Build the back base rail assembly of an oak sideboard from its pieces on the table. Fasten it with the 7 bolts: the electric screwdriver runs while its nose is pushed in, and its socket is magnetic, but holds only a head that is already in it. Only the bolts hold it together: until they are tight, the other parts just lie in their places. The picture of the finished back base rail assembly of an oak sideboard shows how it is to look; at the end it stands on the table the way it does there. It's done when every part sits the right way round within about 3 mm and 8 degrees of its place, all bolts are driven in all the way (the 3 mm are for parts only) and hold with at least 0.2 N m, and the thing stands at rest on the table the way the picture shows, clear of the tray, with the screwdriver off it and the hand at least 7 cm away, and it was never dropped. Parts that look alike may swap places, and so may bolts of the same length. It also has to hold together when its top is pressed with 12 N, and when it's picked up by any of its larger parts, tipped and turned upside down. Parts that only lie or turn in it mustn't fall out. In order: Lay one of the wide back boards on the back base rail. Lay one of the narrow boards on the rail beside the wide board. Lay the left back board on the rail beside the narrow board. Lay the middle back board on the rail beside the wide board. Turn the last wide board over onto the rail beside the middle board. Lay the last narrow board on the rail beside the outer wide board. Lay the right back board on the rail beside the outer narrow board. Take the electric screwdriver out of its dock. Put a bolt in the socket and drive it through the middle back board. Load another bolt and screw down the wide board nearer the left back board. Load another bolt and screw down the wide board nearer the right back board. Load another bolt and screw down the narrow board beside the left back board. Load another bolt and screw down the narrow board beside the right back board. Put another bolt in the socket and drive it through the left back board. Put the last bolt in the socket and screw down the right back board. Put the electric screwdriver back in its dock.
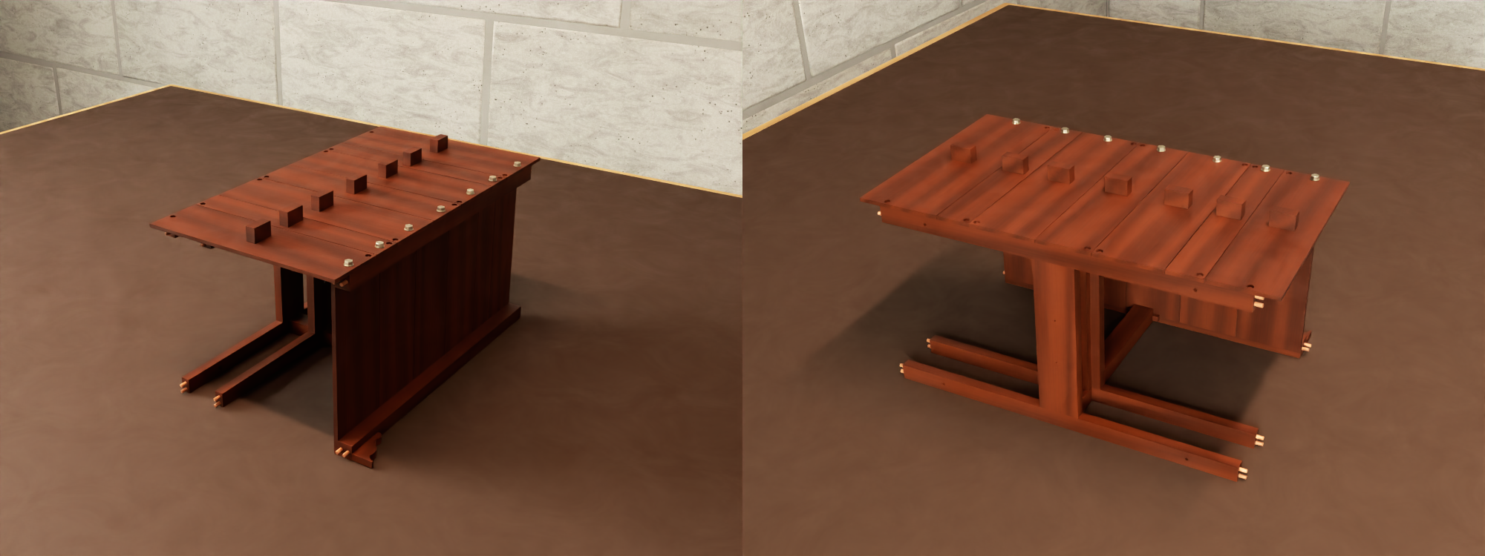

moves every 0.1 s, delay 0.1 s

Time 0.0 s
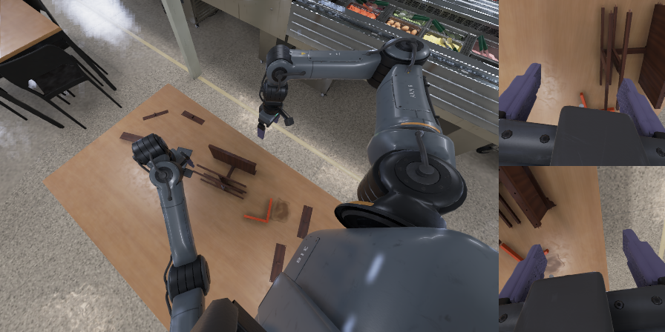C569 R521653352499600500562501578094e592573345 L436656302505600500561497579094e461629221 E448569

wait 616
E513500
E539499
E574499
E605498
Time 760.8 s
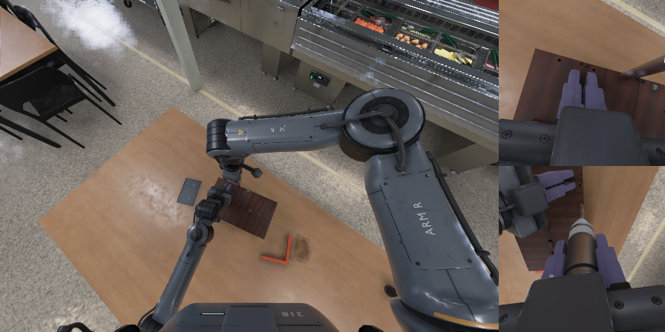C568 R484652298504600497526502597034e546554288 L471692301522580557595496469008e432646181 E500568

hold
hold
hold
R500503500
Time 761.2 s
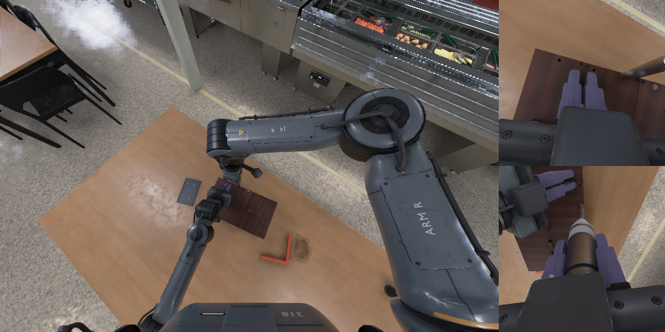C568 R485652298504600497526502597034e546554288 L471692301522580557595496469008e432646181 E500568

hold
hold
R500504500
hold
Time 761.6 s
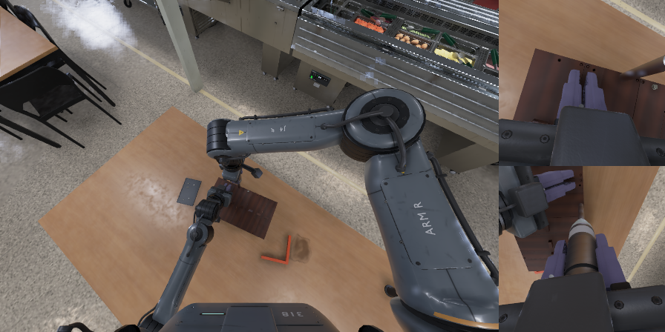C568 R485652298504600497526502597034e546555288 L471692301522580557595496469008e432646181 E500568

hold
hold
hold
hold
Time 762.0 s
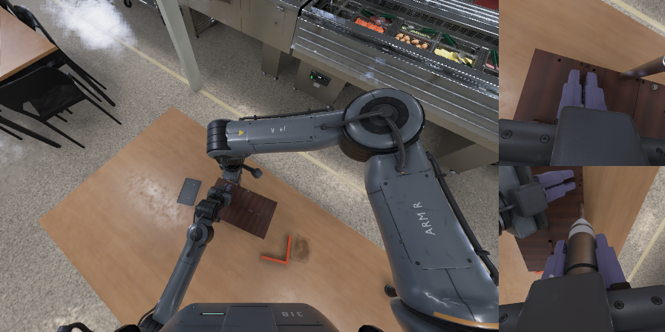C568 R485652298504600497526502597034e546555288 L471692301522580557595496469008e432646181 E500568

hold
hold
hold
hold
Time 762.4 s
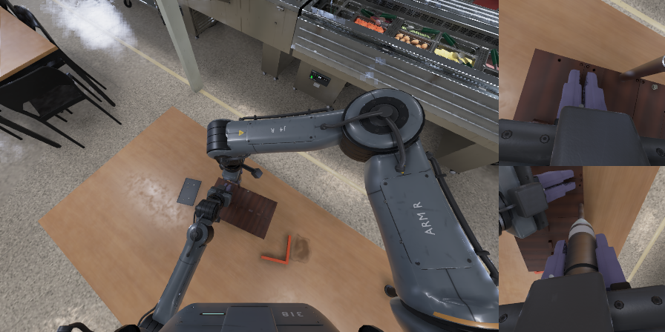C568 R485653297504600497526502597034e546555288 L471692301522580557595496469008e432646181 E500568

hold
R500503500
hold
hold
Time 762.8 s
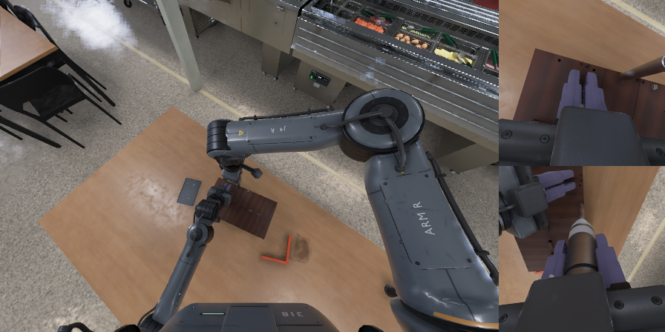C568 R485653297504600497526502597034e546555288 L471692301522580557595496469008e432646181 E500568

hold
R500504501
hold
hold
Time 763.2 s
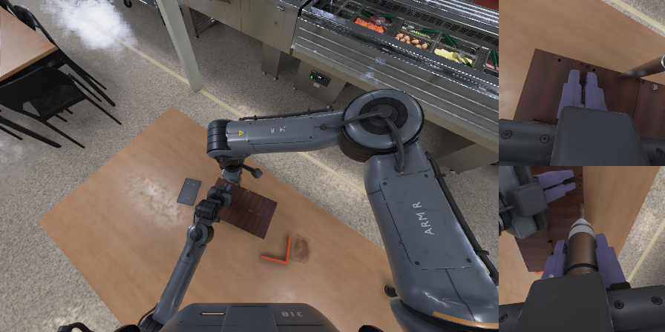C568 R485653298504600497526502597034e546555288 L471692301522580557595496469008e432646181 E500568

hold
hold
R500503500
hold
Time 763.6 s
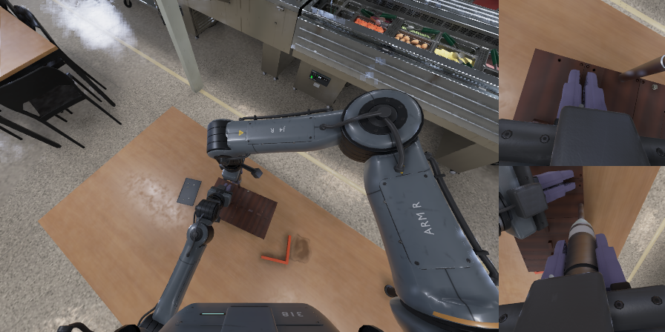C568 R485653298504600497526502597034e546555288 L471692301522580557595496469008e432646181 E500568

hold
R500503500
hold
hold
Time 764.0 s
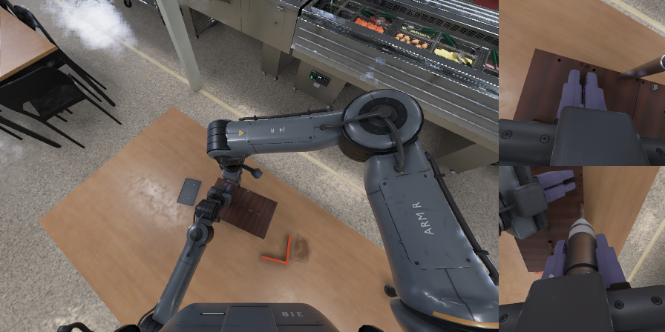C568 R485653298504600497526502597034e546555288 L471692301522580557595496469008e432646181 E500568

hold
hold
R500503500
hold
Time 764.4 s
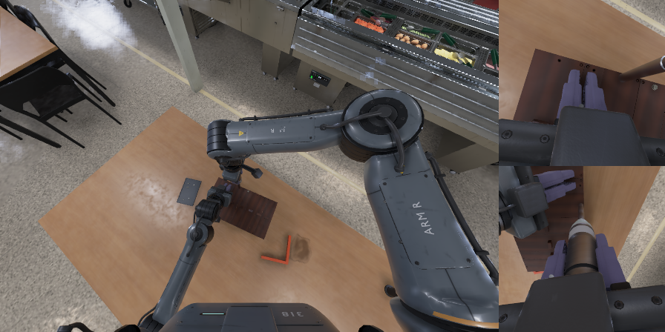C568 R485653297504600497526502597034e546555288 L471692301522580557595496469008e432646181 E500568

hold
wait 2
R500503499
R500502499
R500500500
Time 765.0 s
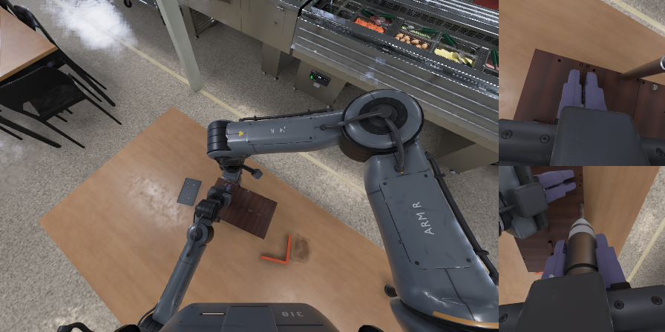C568 R485653297503600498526501597034e546555288 L471692301522580557595496469008e432646181 E500568

R500498500
Re500496500
R500500499 Le498500501
hold
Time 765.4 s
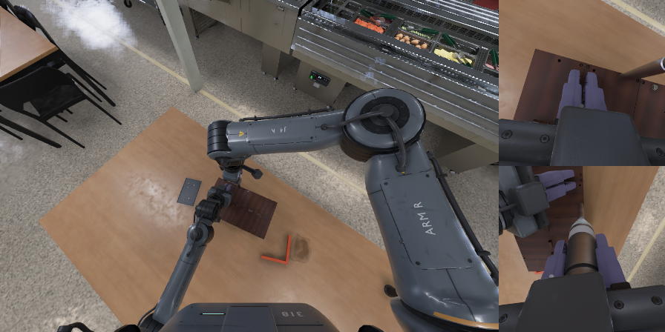C568 R485653297503600498526501597034e546554288 L471693301522579557595496469008e431646181 E500568

hold
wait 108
R499499500
R500496500
R500492500
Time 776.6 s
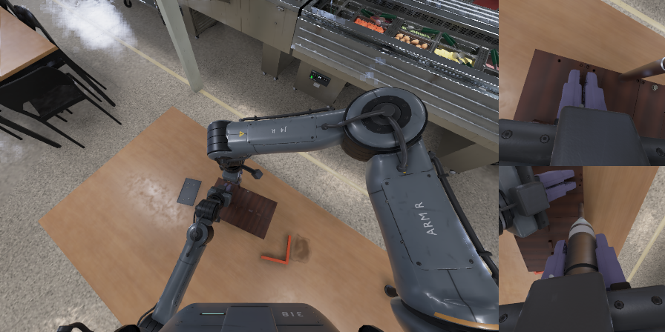C568 R485652297503600498526501597034e546554288 L471692301522579557595496470008e431646181 E500568

R500486501
R500483501
R500484501
R500488501
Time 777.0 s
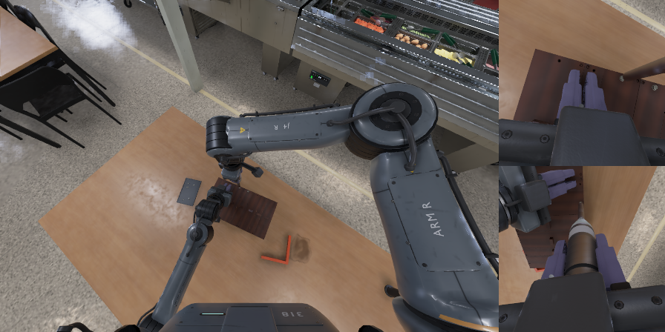C568 R485647297503600498526501597034e548550288 L471692301522579557595496470008e431646181 E500568

R499491502499499501500 L499499500
R499493503498498503500 L499496500
R497490507496497505500 L496490501499498500500
R495486510494495508500 L493486502498496499500
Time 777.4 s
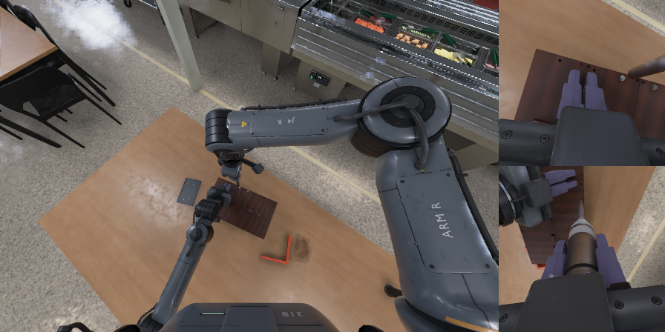C568 R484643298501600496524503597034e549549288 L471692301521580556595496470008e431646181 E500568

R493485513492493510500e512496500 L488487503496493498500
R494485515491492512500 L483489504494490498500
R495488516491491513500 L479491505492488498500
R496489518492491513500 L477492505492486497500
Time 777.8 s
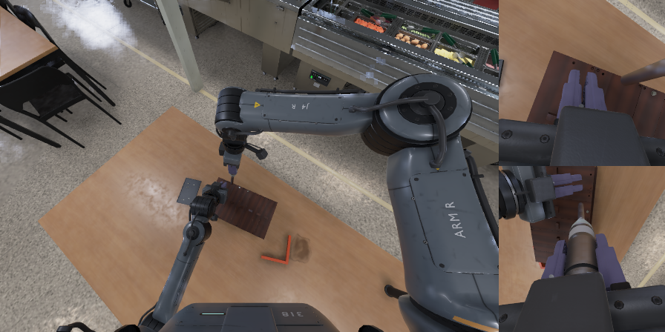C568 R482637304485597482511520597034e556549288 L465685302517583553598492482008e433647184 E500568

R495491518492492513500 L476495505492485497500
R495494517492492513500 L476498505492485497500
R497499518493492513500 L474502506493484498500
R499502519493492514500 L474506506493484498500
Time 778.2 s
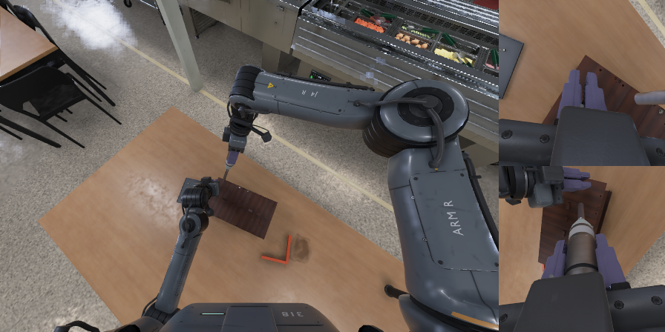C568 R481634312472591469495531595034e556551289 L456684304511588546599486503008e433648188 E500568

R500507519494492514500 L474510506493484498500
R501513520495492515500 L475514505494484497500
R501517520496493515500 L476517503494484498500
R503520519497494515500 L477518503494484498500
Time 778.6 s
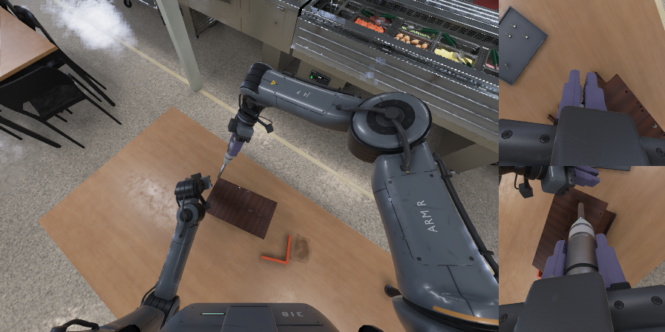C568 R482639322456577454473537589034e548561289 L443689306503592538594484531008e432649196 E500568

R504522519498495516500 L475517504495484499500
R506524518500496517500 L477518503495484499500
R505523515501499517500 L478518502495484499500
R503522513501501517500 L479518503495484498500
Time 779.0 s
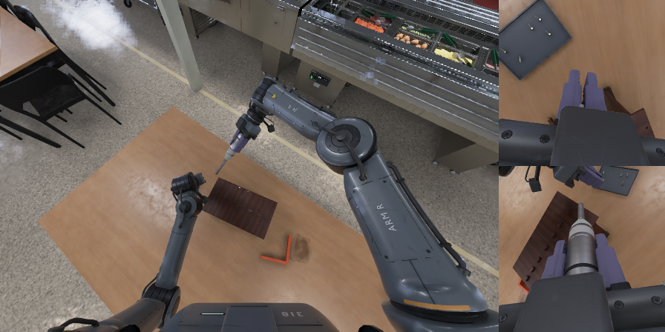C568 R484648329444566449460532586034e544573288 L434696308497595531584485552008e431649201 E500568

R500519511501504517500 L480518503496484498500
R498517508502506516500 L480518503496484499500
R498515506502509515500 L479518502496484499500
R498514504502511514500 L478518502496484499500
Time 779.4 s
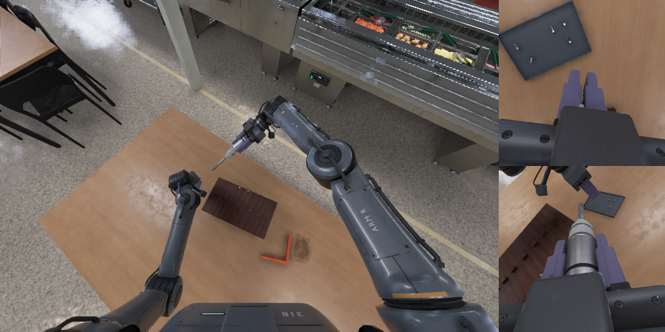C568 R485657333428551453457520588034e544588285 L425704309493597524569487572008e432649207 E500568

R500513502502513512500 L479521502496483499500
R502514500502514510500 L479523503496483499500
R504516498502514508500 L480524503496483499500
R505519497502515507500 L479524503497483500500
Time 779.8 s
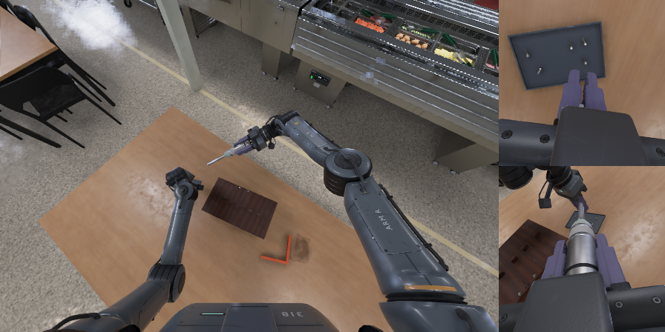C568 R484665334412537470471510595034e558596284 L415713310490598515548491587008e433648215 E500568

R508524496502517505500 L480522502497485500500
R511530495502518503500 L483519502497486500500
R514532492502518500500 L489514501498490500500
R515534490502517498500 L493508501499494500500
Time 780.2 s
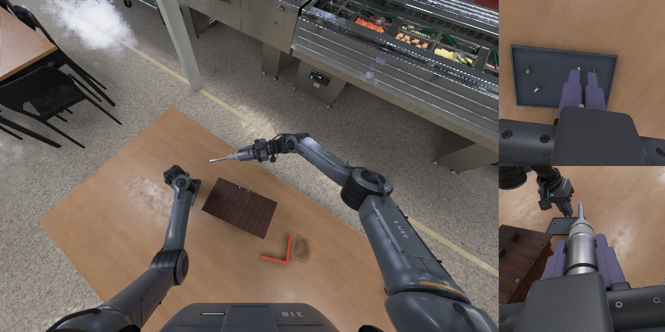C568 R487677331405531493495505600033e575610274 L406723311488599508526495597008e435647225 E500568

R516532490502516498500 L497504499499497500500
R514529490502515498500 L498501500
R511521492502511498500 L499500501
R507512494501507498500
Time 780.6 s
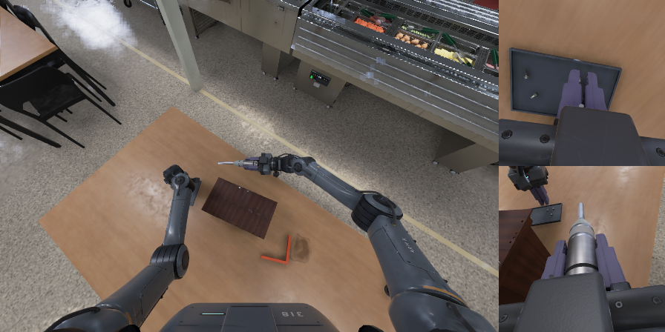C569 R493692326408535517519501598034e587622260 L404726311488599506520497598008e435646228 E500568

R503504499
hold
hold
hold
